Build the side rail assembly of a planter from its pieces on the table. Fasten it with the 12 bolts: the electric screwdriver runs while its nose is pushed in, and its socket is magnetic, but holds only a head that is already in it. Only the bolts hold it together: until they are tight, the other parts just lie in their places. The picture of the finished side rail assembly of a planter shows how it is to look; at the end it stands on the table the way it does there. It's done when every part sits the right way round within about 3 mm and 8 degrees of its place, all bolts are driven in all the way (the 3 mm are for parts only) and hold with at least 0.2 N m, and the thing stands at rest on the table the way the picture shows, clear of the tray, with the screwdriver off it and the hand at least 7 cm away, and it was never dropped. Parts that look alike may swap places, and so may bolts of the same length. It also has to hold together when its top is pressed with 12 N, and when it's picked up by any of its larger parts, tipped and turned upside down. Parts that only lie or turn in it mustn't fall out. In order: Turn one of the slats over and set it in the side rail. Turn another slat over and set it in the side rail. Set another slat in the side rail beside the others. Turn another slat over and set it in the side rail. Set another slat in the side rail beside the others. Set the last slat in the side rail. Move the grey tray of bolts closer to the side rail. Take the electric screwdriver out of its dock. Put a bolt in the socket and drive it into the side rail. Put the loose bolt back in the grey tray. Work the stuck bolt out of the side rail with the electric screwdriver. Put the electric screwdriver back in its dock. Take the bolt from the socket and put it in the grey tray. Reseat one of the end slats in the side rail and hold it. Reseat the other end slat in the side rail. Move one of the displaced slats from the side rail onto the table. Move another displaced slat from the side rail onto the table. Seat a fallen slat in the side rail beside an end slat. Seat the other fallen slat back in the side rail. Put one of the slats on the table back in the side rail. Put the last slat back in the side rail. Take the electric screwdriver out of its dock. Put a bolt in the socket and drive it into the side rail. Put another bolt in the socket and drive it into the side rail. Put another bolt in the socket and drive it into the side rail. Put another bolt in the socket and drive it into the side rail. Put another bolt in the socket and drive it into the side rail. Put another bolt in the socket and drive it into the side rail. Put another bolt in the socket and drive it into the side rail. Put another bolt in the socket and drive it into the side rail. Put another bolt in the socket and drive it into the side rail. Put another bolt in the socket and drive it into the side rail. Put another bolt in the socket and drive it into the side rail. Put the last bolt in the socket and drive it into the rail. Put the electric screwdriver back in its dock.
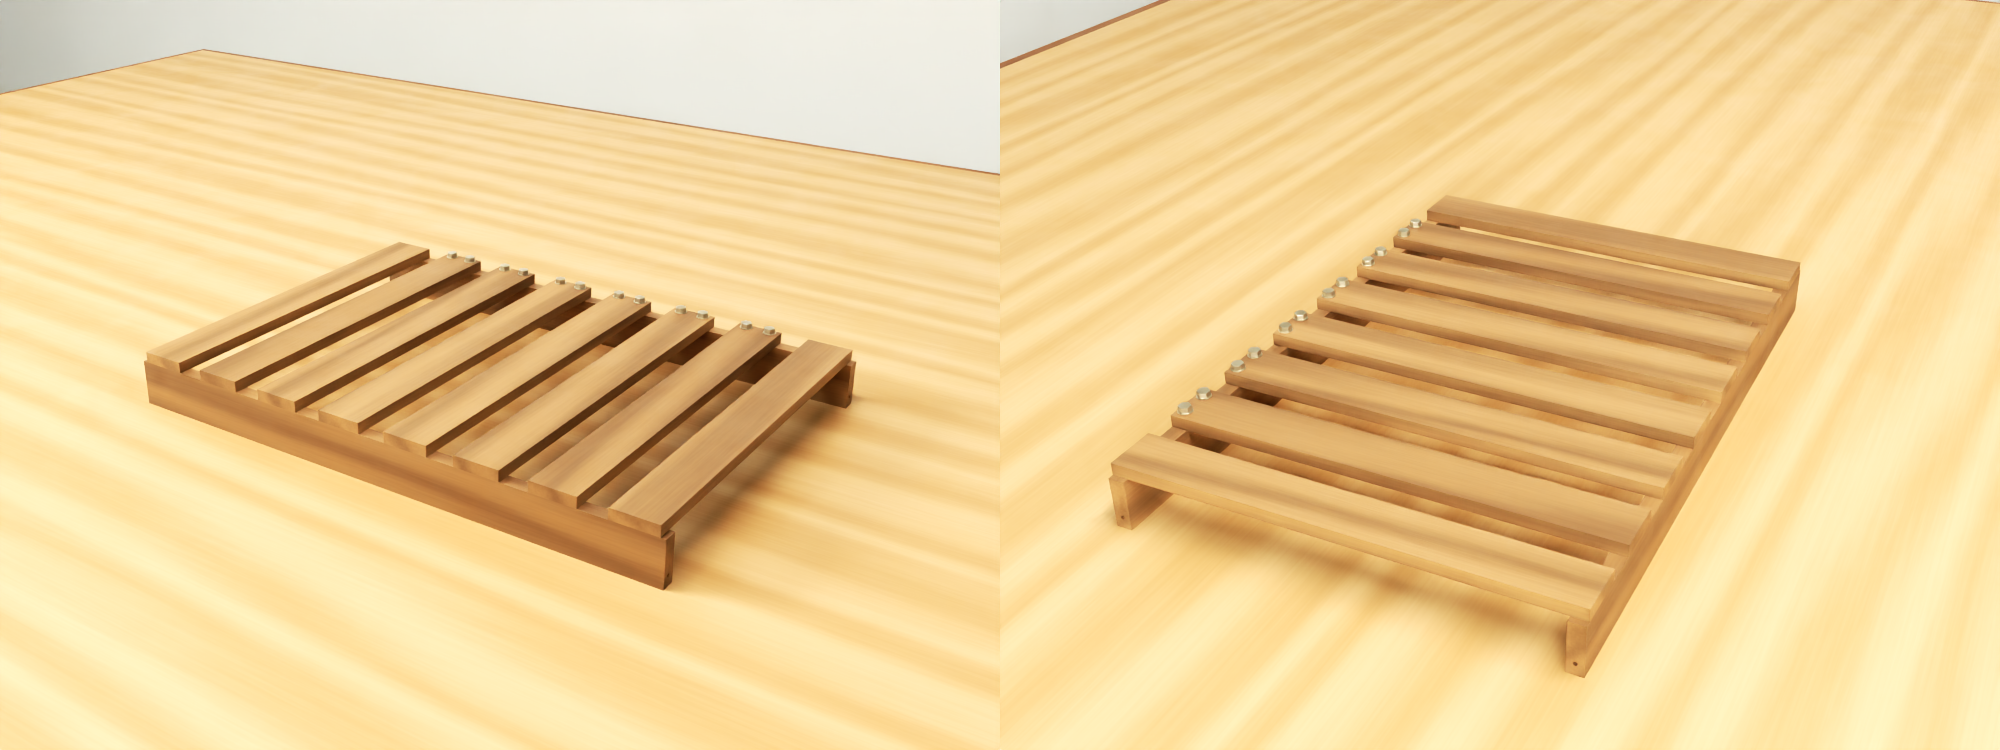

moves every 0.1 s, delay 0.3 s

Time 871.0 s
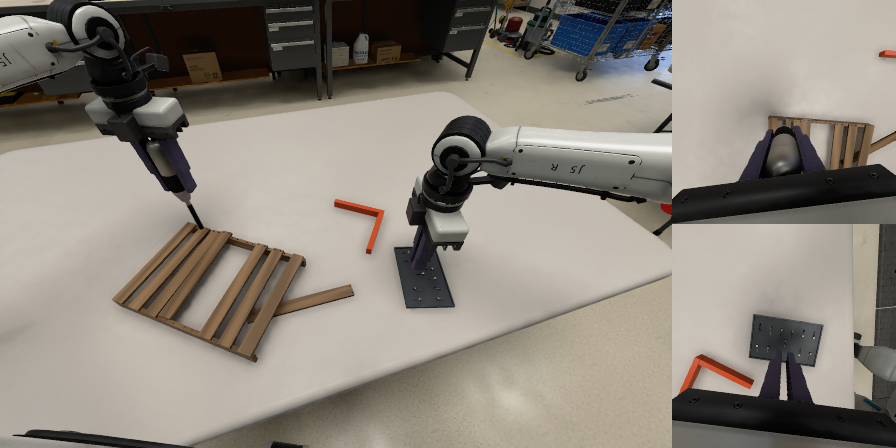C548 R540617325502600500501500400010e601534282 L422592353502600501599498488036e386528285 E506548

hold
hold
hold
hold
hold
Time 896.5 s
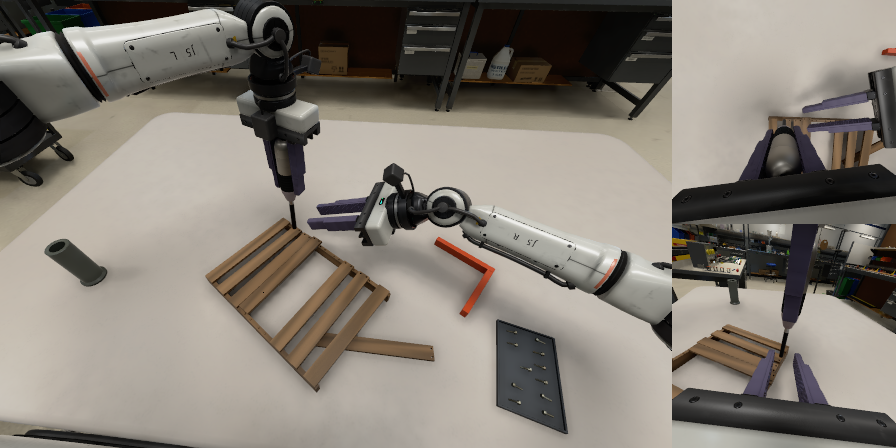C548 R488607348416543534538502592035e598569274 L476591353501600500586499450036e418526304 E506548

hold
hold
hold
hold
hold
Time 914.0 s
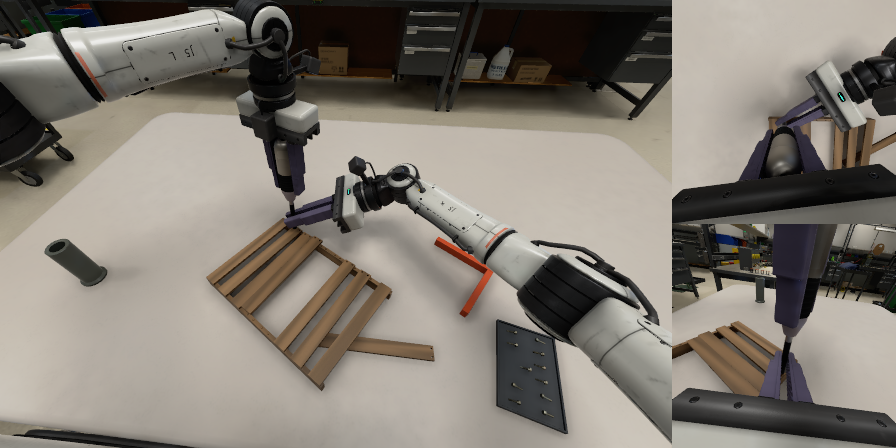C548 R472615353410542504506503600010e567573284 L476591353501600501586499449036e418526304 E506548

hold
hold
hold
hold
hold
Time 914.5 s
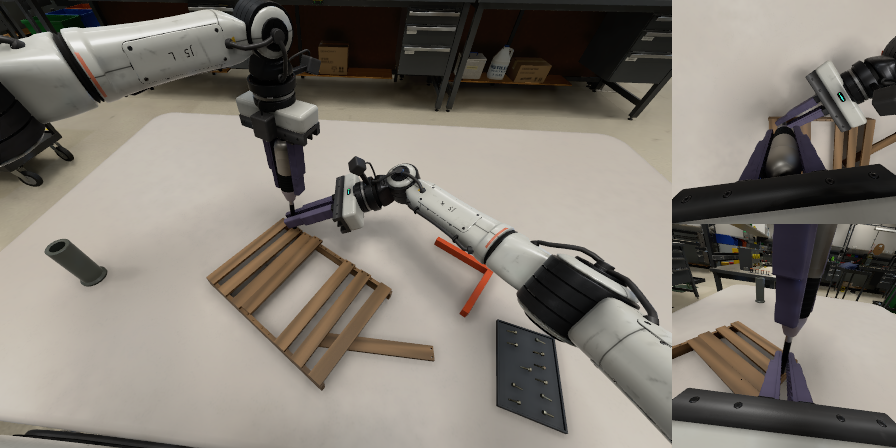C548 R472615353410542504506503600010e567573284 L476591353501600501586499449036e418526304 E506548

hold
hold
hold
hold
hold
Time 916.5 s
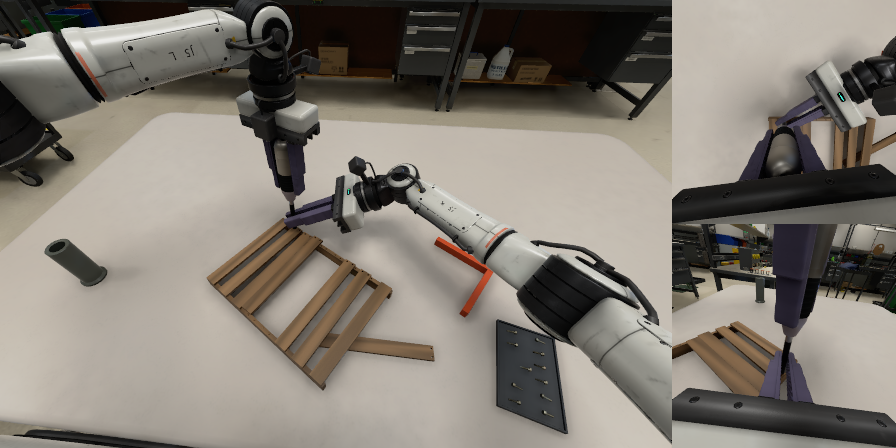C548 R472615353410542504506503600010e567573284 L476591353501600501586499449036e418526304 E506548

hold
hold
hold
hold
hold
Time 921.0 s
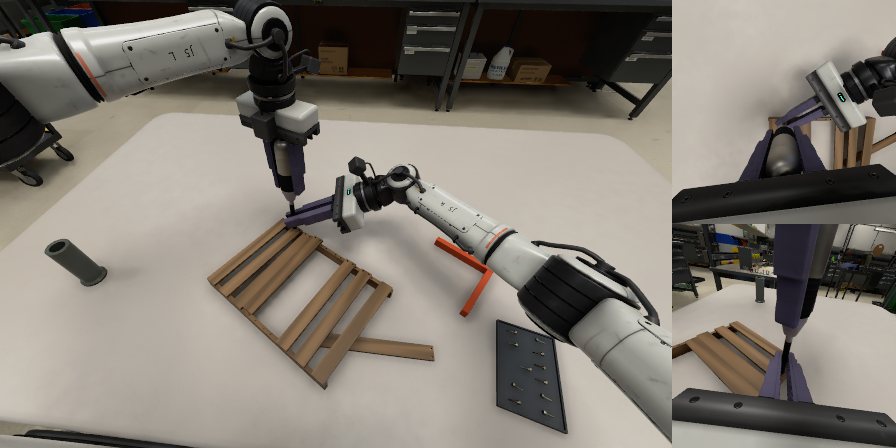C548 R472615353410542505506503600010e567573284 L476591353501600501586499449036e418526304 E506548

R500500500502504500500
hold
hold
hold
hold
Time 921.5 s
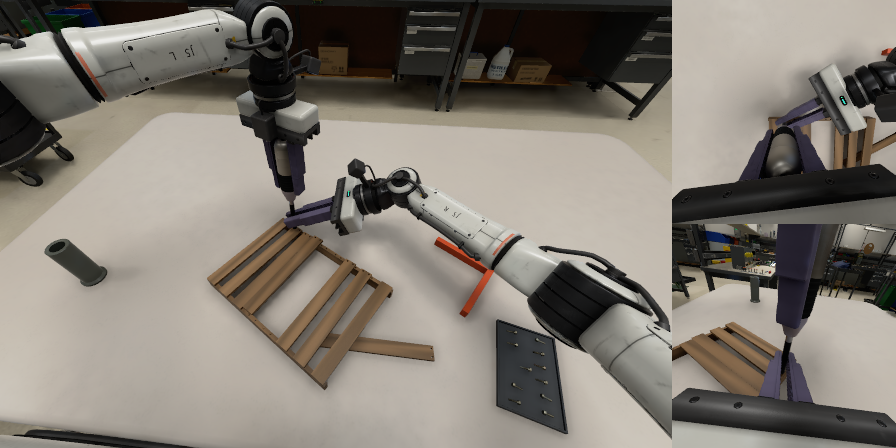C548 R472615353410543510512503599010e570574283 L476591353501600501586499449036e418526304 E506548

hold
hold
hold
hold
hold
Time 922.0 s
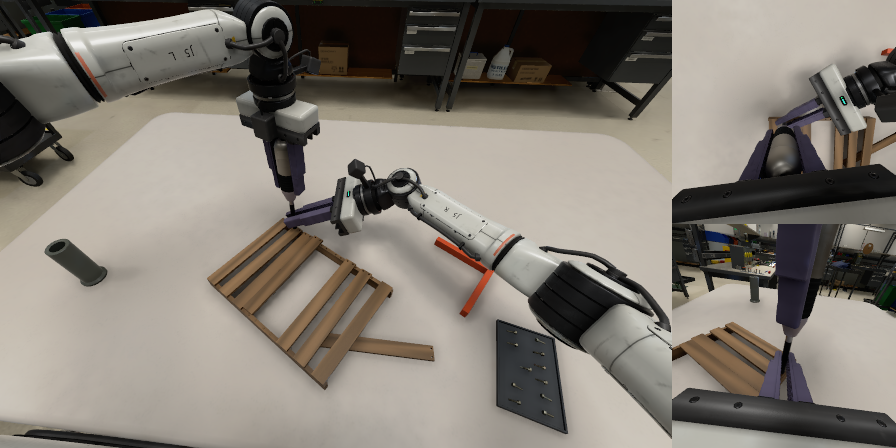C548 R472615353410543510512503599010e570574282 L476591353501600501586499449036e418526304 E506548

hold
hold
R500501500502501500500
R500501501502504500500
R500500501502504500500
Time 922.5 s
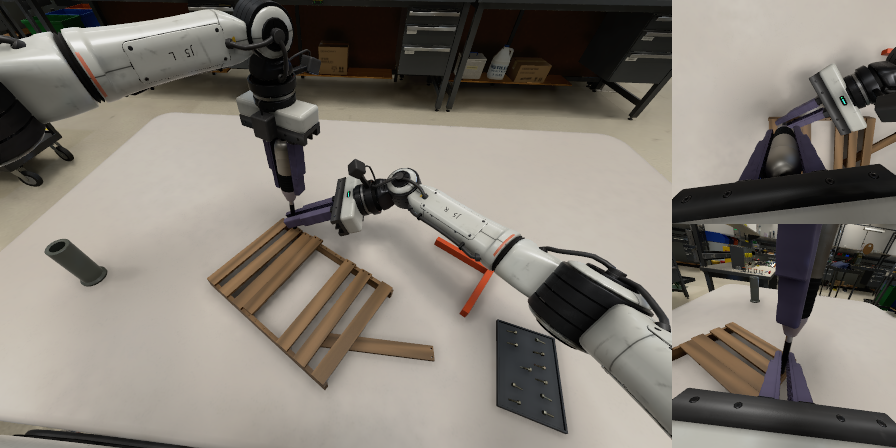C548 R472615353410542510512503599010e570574282 L476591353501600501586499449036e418526304 E506548

R500500500502503500500
hold
hold
hold
hold
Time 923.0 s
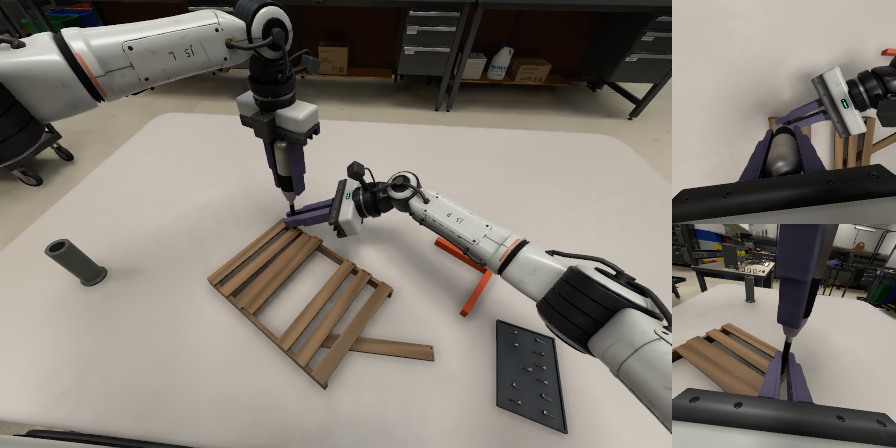C548 R472615353411543514517503599010e573575282 L476591353501600501586499449036e418526304 E506548

hold
hold
hold
hold
hold
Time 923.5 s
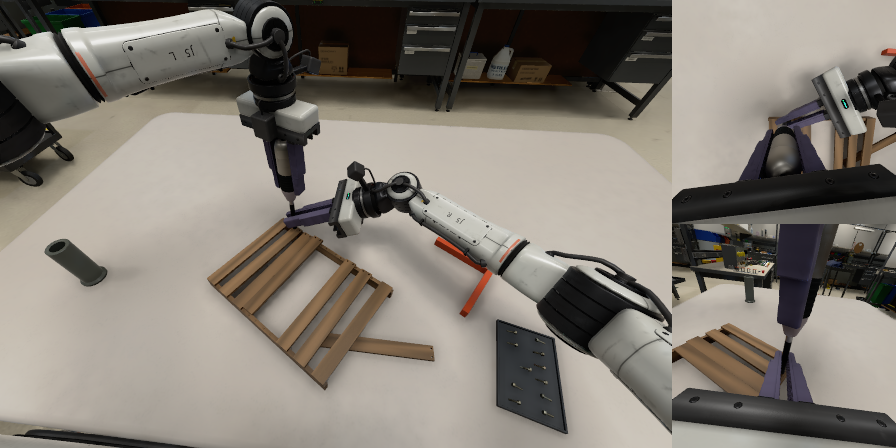C548 R472615353411543514517503598010e573575281 L476591353501600501586499449036e418526304 E506548

hold
hold
hold
hold
hold
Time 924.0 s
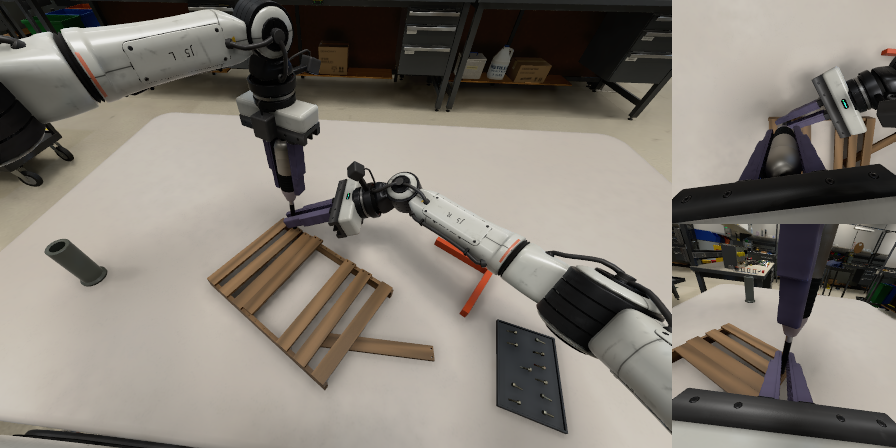C548 R472615353411543514517503598010e573575281 L476591353501600501586499449036e418526304 E506548

hold
hold
hold
hold
hold
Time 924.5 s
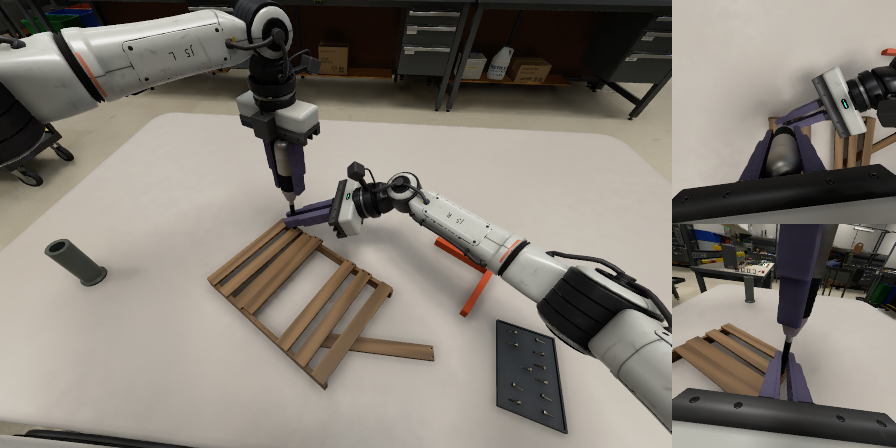C548 R472615353411542515517503598010e573575281 L476591353501600501586499449036e418526304 E506548

hold
hold
hold
hold
hold
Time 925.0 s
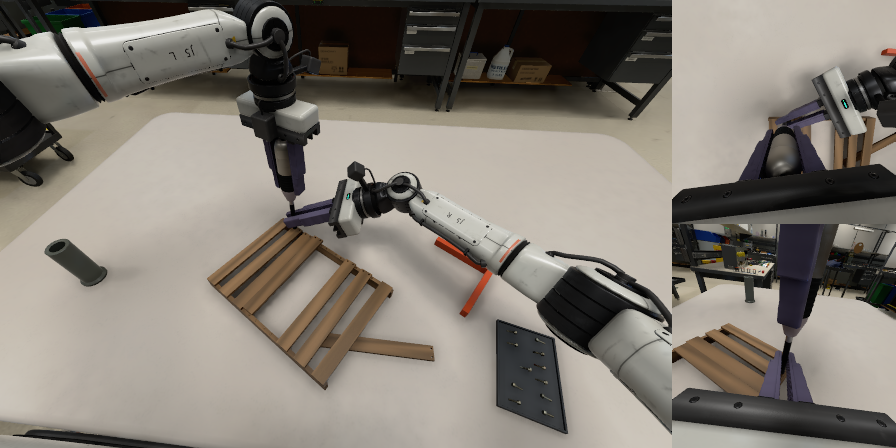C548 R472615353411542514517503598010e573575281 L476591353501600501586499449036e418526304 E506548

hold
hold
hold
hold
hold
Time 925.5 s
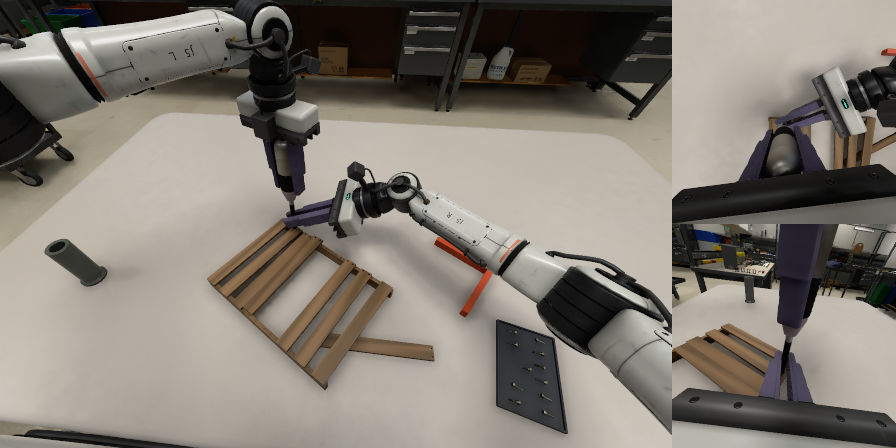C548 R472615353411542514517503598010e573575281 L476591353501600501586499449036e418526304 E506548

hold
hold
hold
hold
hold
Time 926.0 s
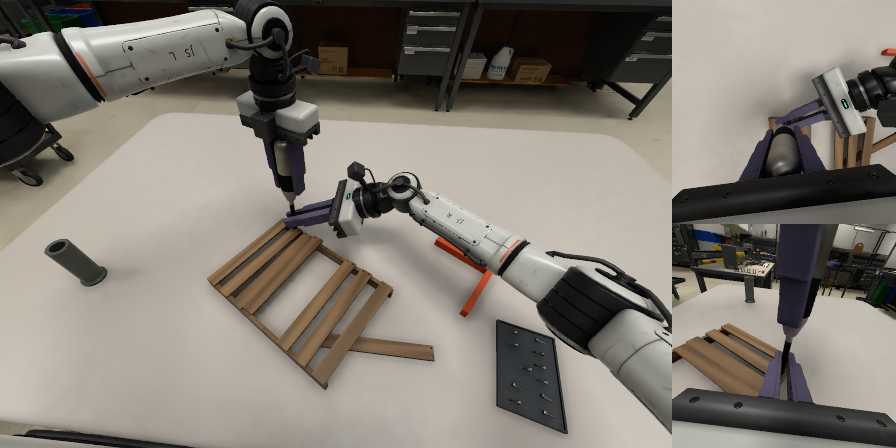C548 R472615353411542514517503598010e573575281 L476591353501600501586499449036e418526304 E506548

hold
hold
hold
hold
hold
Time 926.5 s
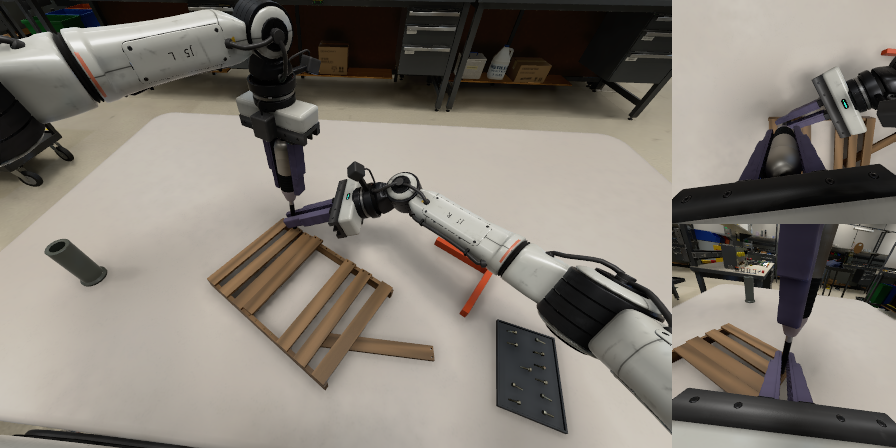C548 R472615353411542515517503598010e573575281 L476591353501600501586499449036e418526304 E506548

hold
hold
hold
hold
hold
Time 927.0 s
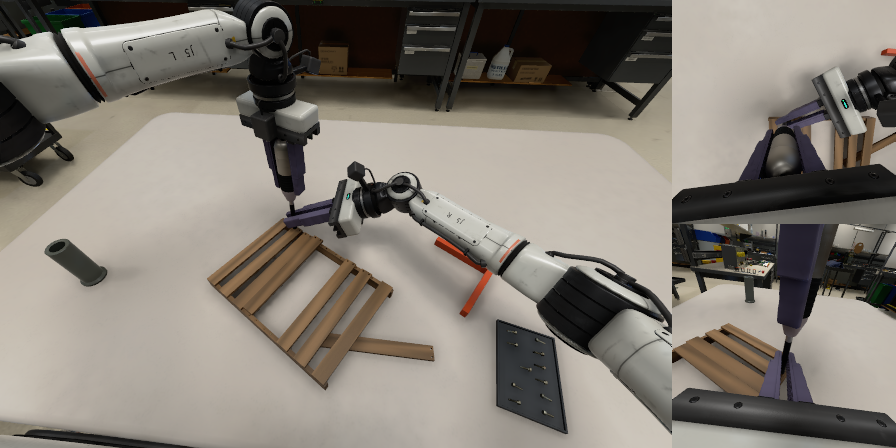C548 R472615353411542514517503598010e573575281 L476591353501600501586499449036e418526304 E506548

hold
hold
hold
hold
hold
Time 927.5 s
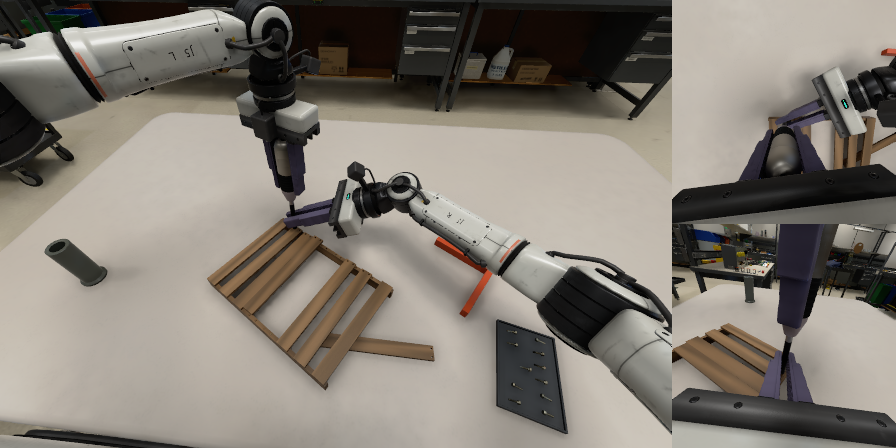C548 R472615353411542514517503598010e573575281 L476591353501600501586499449036e418526304 E506548

hold
hold
hold
hold
hold
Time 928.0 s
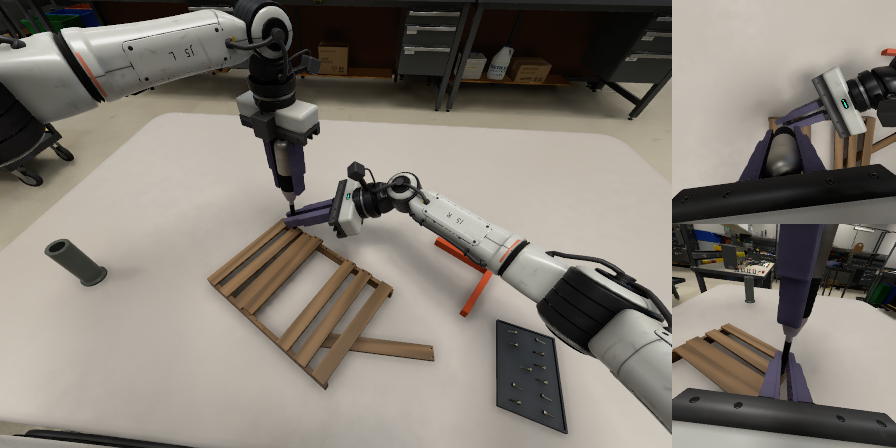C548 R472615353411542514517503598010e573575281 L476591353501600501586499449036e418526304 E506548

hold
hold
hold
hold
hold
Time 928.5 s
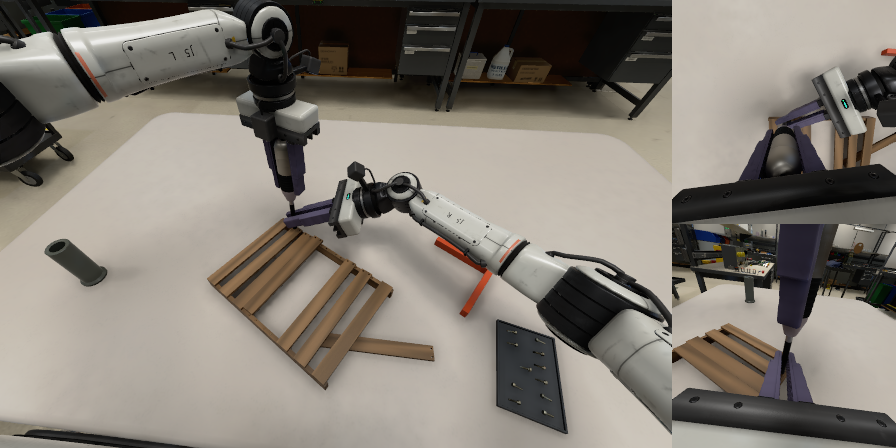C548 R472615353411542515517503598010e573575281 L476591353501600501586499449036e418526304 E506548

hold
hold
hold
hold
hold
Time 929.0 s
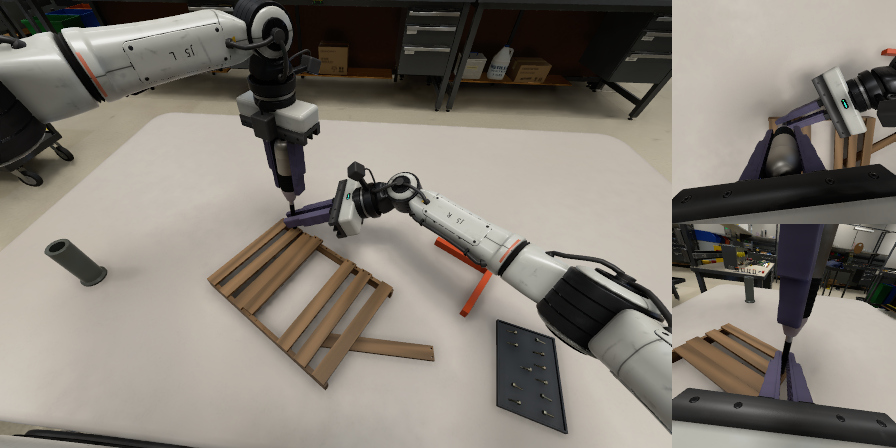C548 R472615353411542514517503598010e573575281 L476591353501600501586499449036e418526304 E506548

hold
hold
hold
hold
hold
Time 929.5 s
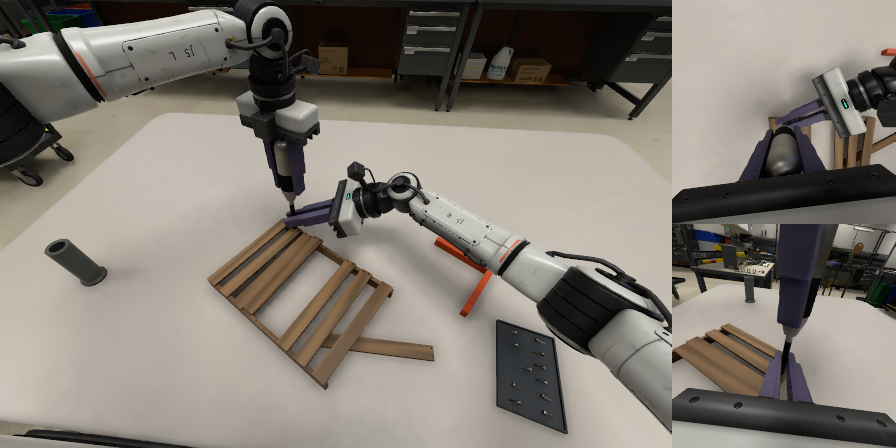C548 R472615353411542514517503598010e573575281 L476591353501600501586499449036e418526304 E506548

hold
hold
hold
hold
hold
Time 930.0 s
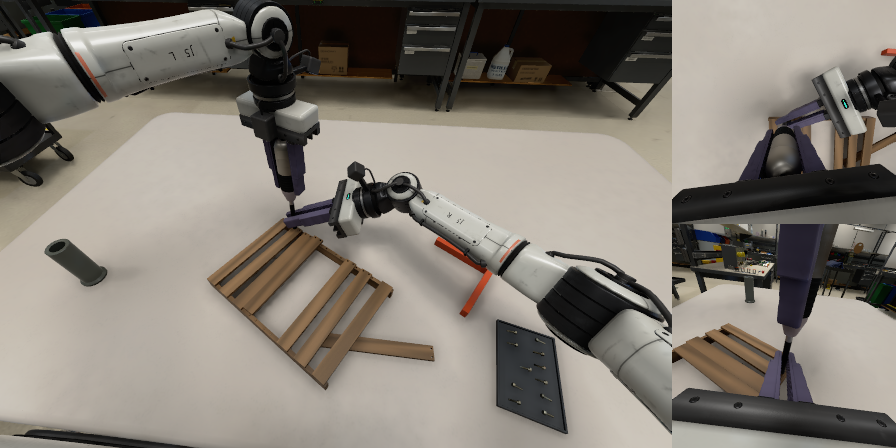C548 R472615353411542514517503598010e573575281 L476591353501600501586499449036e418526304 E506548

hold
hold
hold
hold
hold
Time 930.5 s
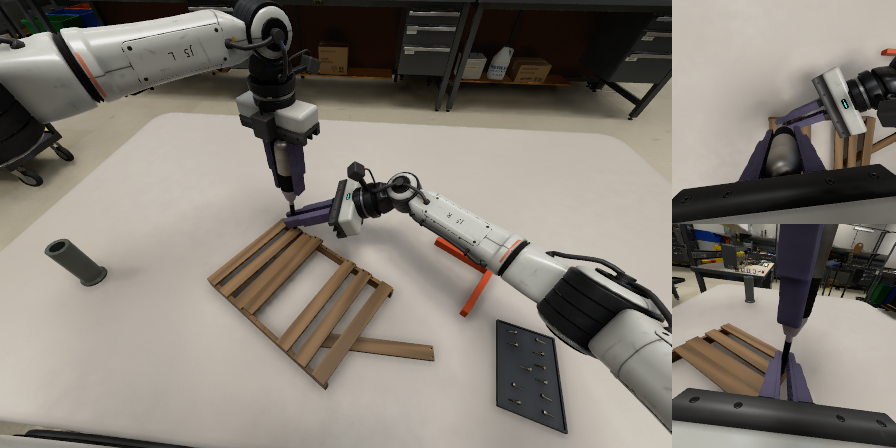C548 R472615353411542515517503598010e573575281 L476591353501600501586499449036e418526304 E506548

hold
hold
hold
hold
hold
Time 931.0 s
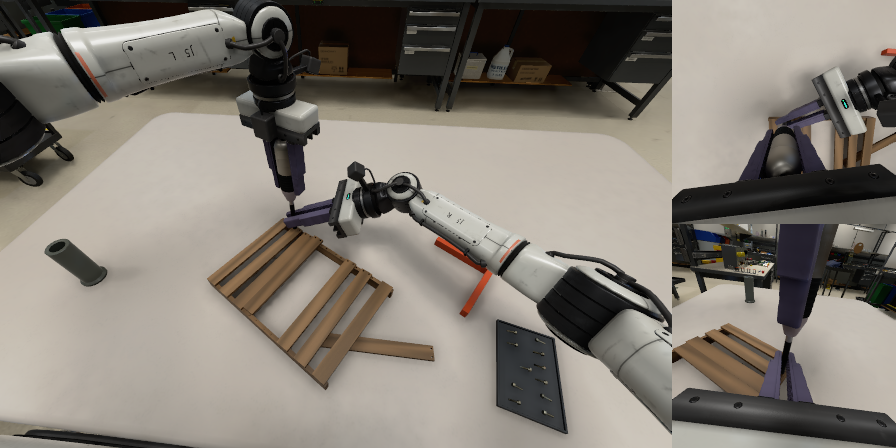C548 R472615353411542514517503598010e573575281 L476591353501600501586499449036e418526304 E506548

hold
hold
hold
hold
hold
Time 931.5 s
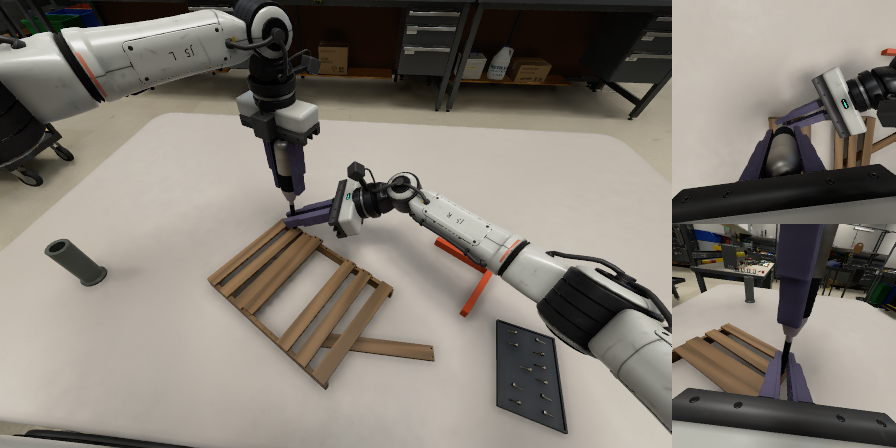C548 R472615353411542514517503598010e573575281 L476591353501600501586499449036e418526304 E506548

hold
hold
R500500500502499499530 L500499500
hold
hold
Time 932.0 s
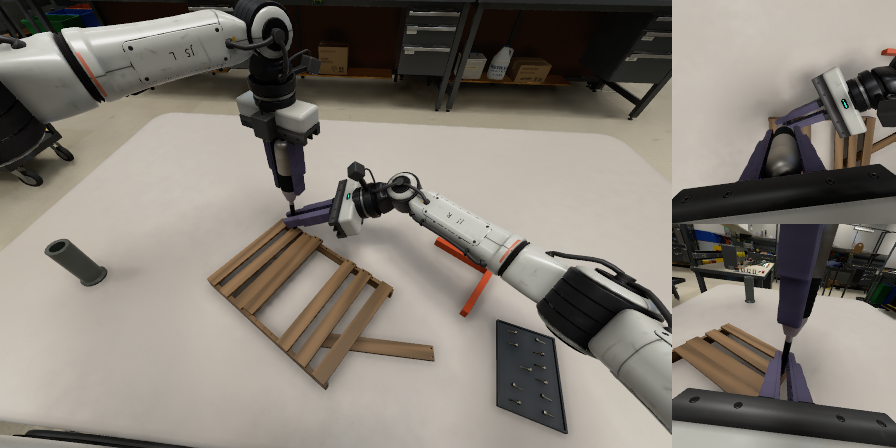C548 R472615353411542514517503598010e573575281 L476591353501600501586499449036e418526304 E506548

hold
hold
hold
hold
R500500500
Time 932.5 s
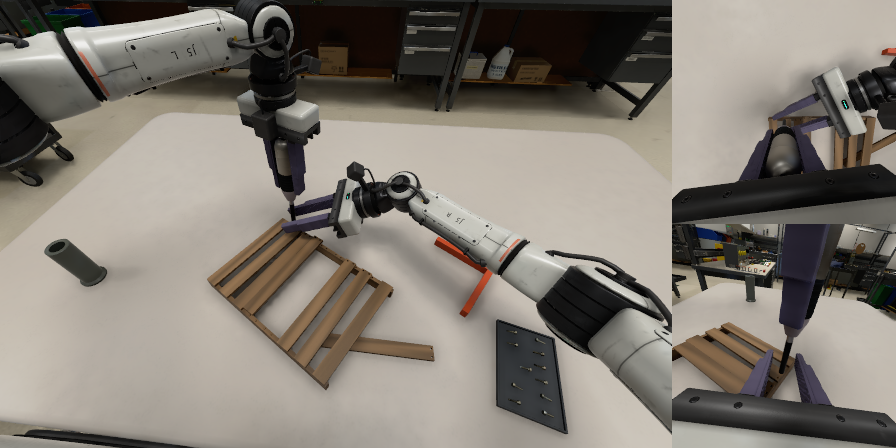C548 R472615353411543514516501599040e573575281 L476591353501600500586499449036e419526304 E506548

hold
hold
hold
hold
hold
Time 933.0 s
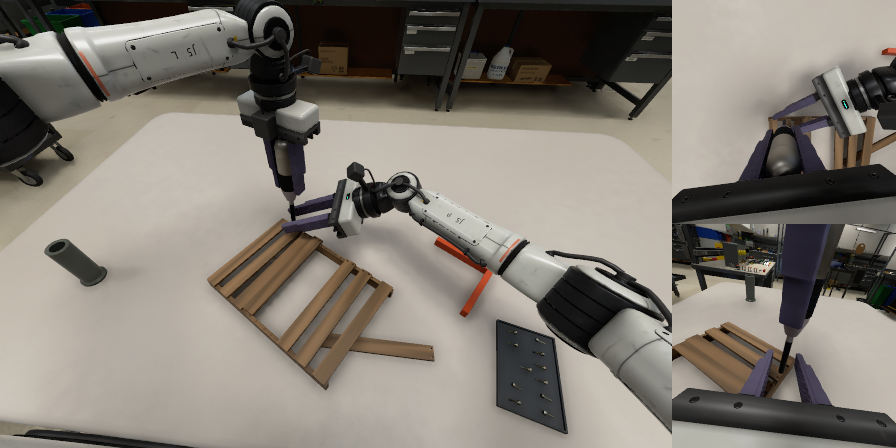C548 R472615353411543514516501599040e573575281 L476591353501600500586499449036e419526304 E506548

hold
hold
hold
hold
hold
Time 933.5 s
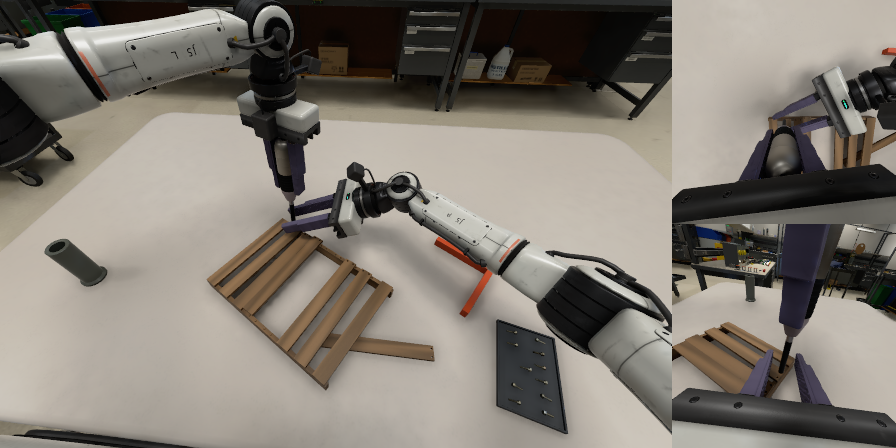C548 R472615353411543514516501599040e573575281 L476591353501600500586499449036e419526304 E506548

hold
hold
hold
hold
hold
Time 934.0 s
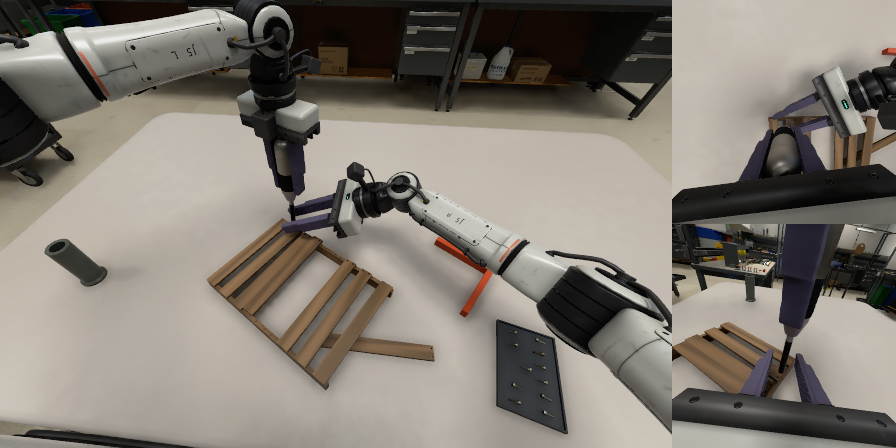C548 R472615353411543514516501599040e573575281 L476591353501600500586499449036e419526304 E506548

hold
hold
L500499500500500499500
hold
hold
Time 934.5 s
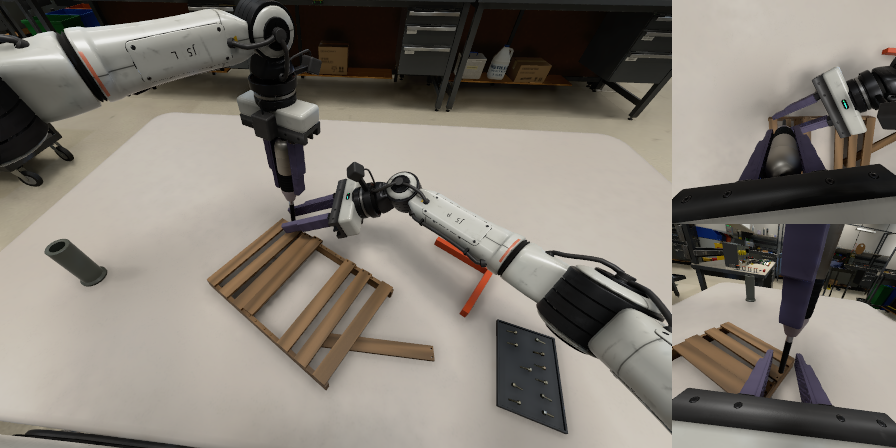C548 R472615353411543514516501599040e573575281 L476591353501600500586499449036e419526304 E506548

hold
hold
hold
hold
hold
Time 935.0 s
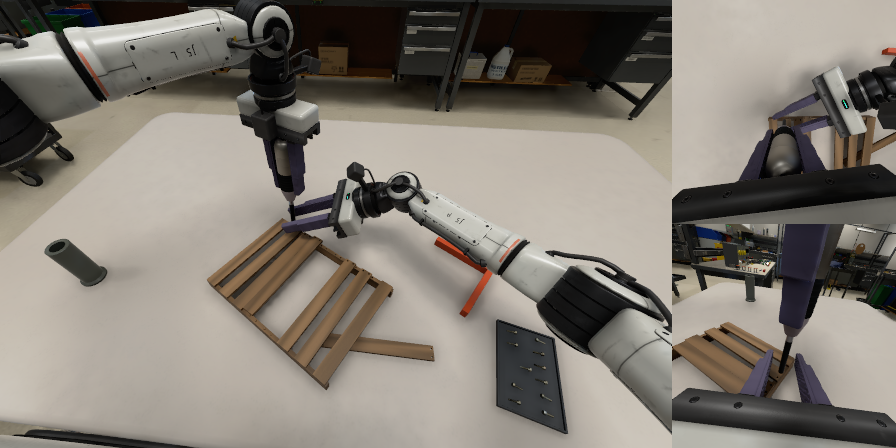C548 R472615353411543514516501599040e573575281 L475591353501600500586499449036e419526304 E506548

hold
hold
hold
hold
hold
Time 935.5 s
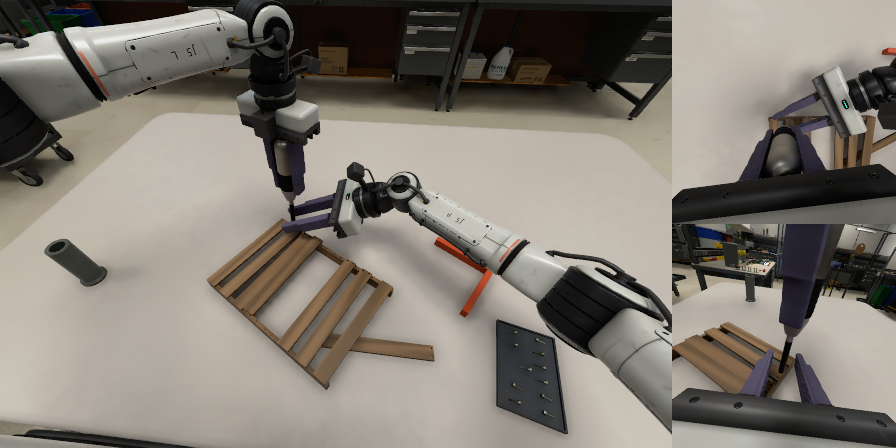C548 R472615353411543514516501599040e573575281 L475591353501600500586499449036e419526304 E506548

hold
hold
hold
hold
hold
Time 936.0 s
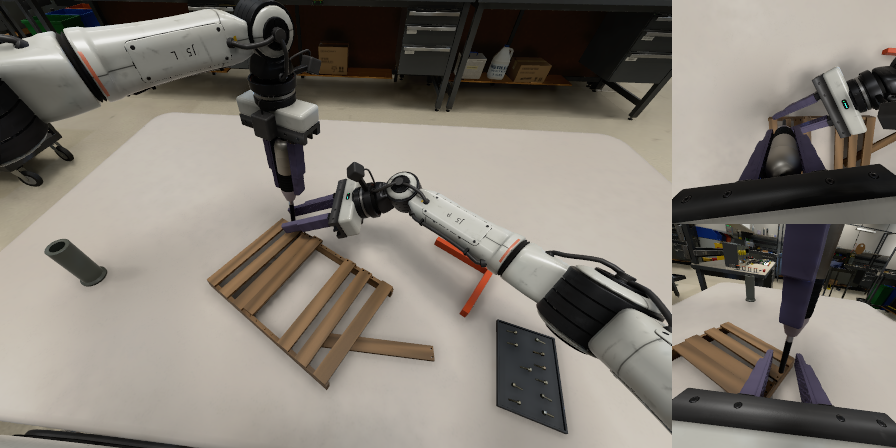C548 R472615353411543514516501599040e573575281 L475591353501600500586499449036e419526304 E506548

hold
hold
hold
hold
hold
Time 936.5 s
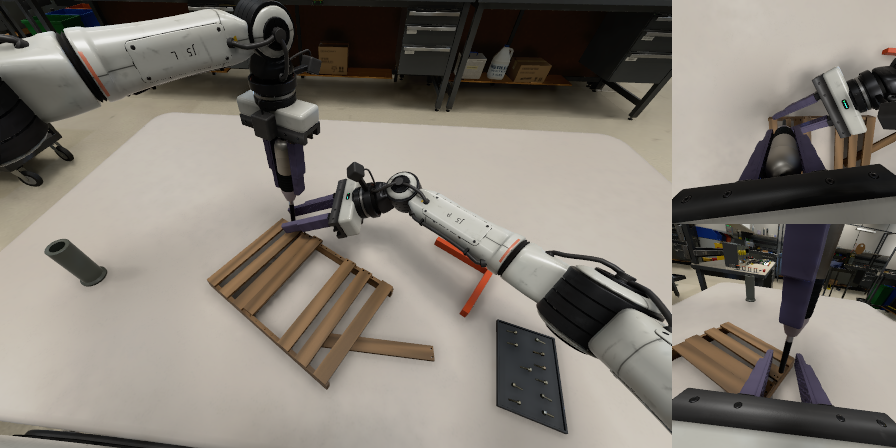C548 R472615353411543514516501599040e573575281 L475591353501600500586499449036e419526304 E506548

hold
hold
hold
hold
hold
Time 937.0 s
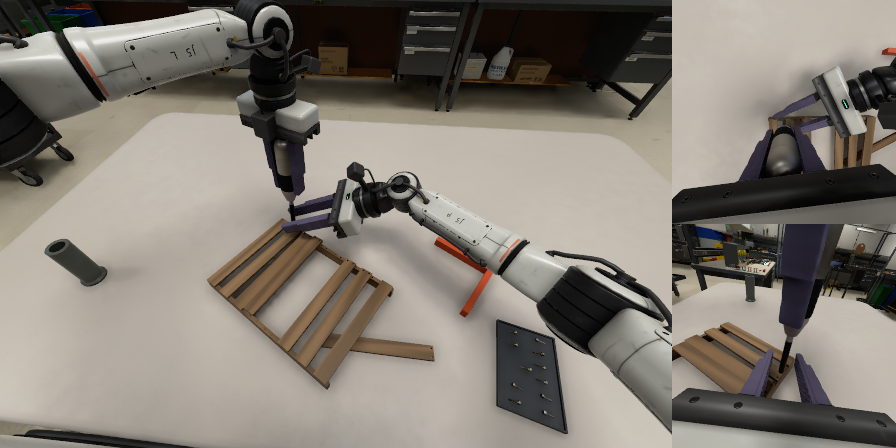C548 R472615353411543514516501599040e573575281 L475591353501600500586499449036e419526304 E506548

hold
hold
hold
hold
hold
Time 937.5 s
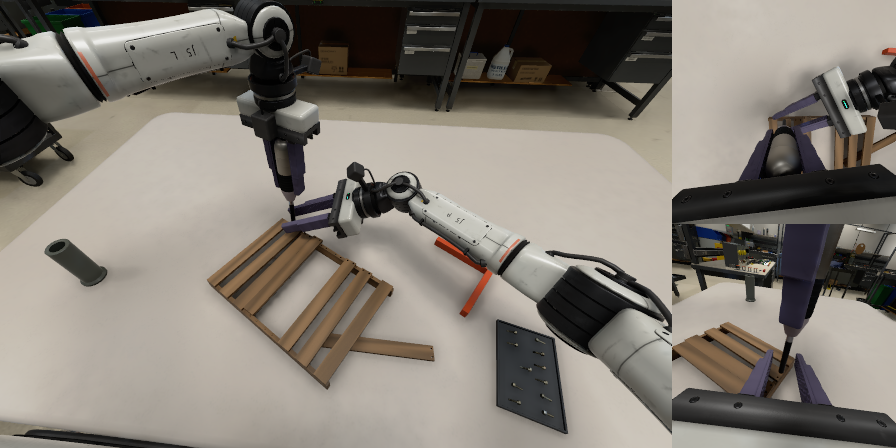C548 R472615353411543514516501599040e573575281 L475591353501600500586499449036e419526304 E506548

hold
hold
hold
hold
hold
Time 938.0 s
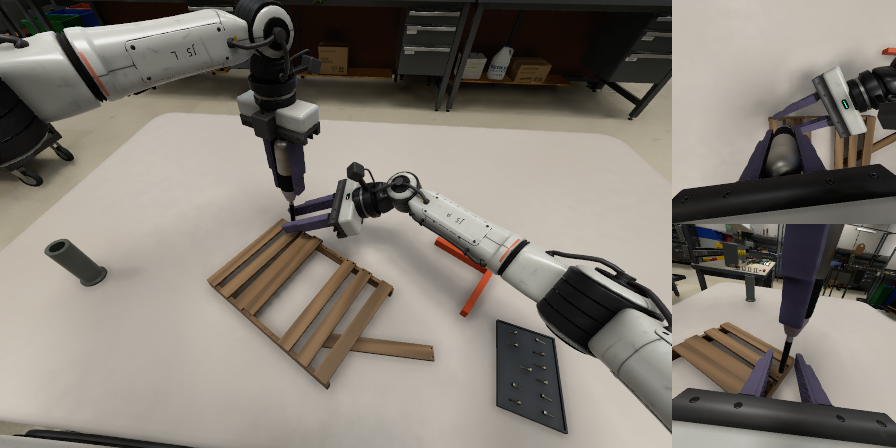C548 R472615353411543514516501599040e573575281 L475591353501600500586499449036e419526304 E506548

hold
hold
hold
hold
hold
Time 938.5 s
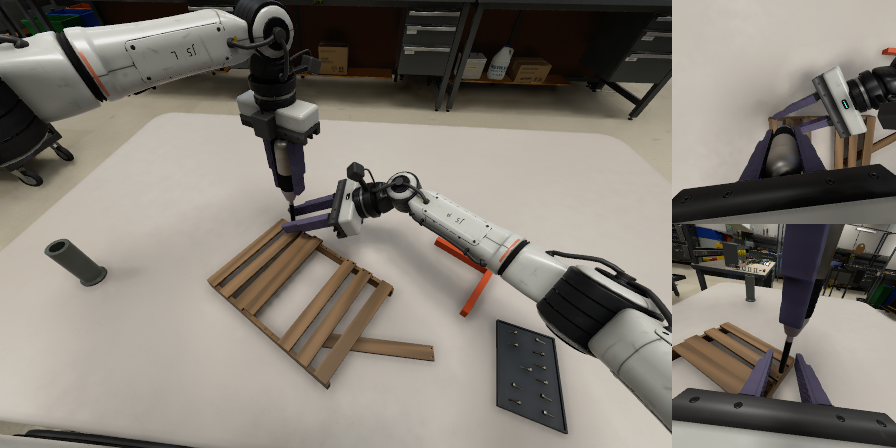C548 R472615353411543514516501599040e573575281 L475591353501600500586499449036e419526304 E506548

hold
hold
hold
L499499500500500497500
L497499500500500495500
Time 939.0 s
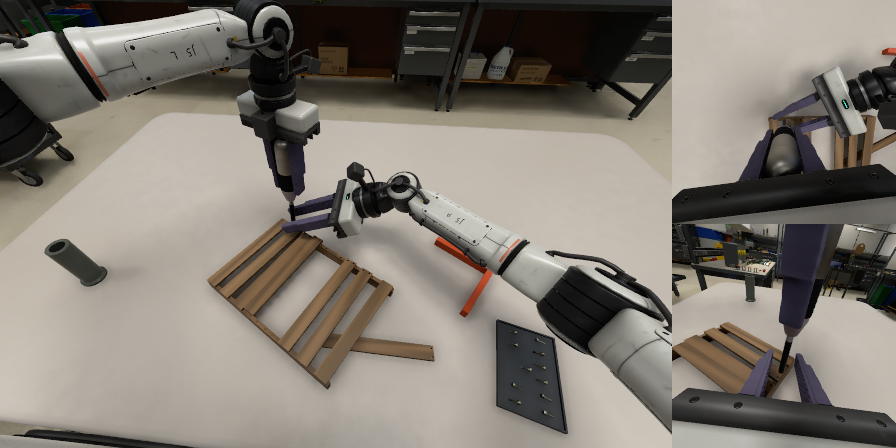C548 R472615353411543514516501599040e573575281 L475591353501600500586499449036e419526304 E506548

L496499501500500494500
L496500501500500494500
L496500501500500494500
L497501500500499495500
L498501500501499496500
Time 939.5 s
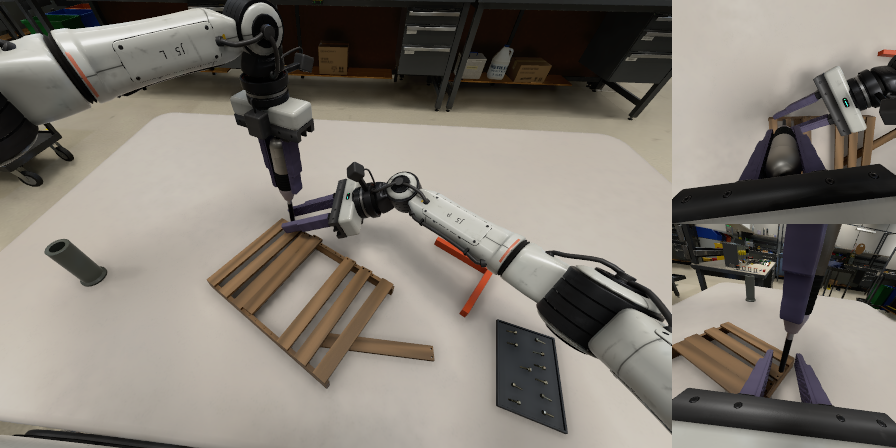C548 R472615353411543514516501599040e573575281 L474590353505600499586495449036e416527303 E506548

hold
L500502500501500497500
hold
hold
hold
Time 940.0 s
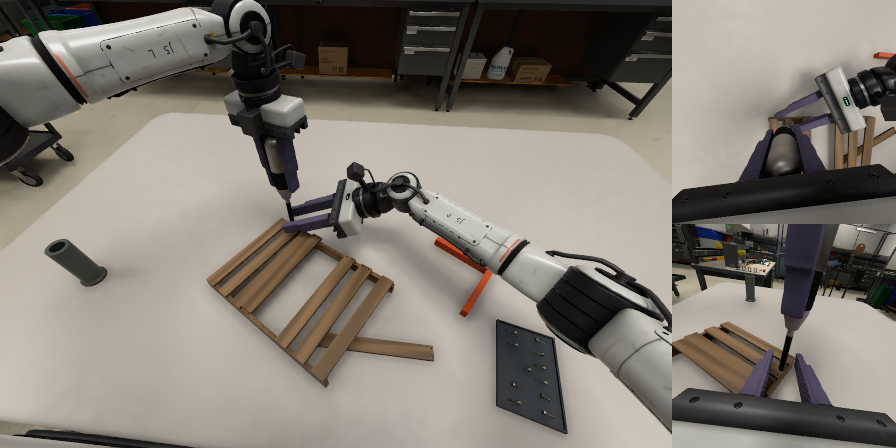C548 R472615353411543514516501599040e573575281 L473590353508600498586492450036e414527303 E506548

hold
hold
hold
hold
hold
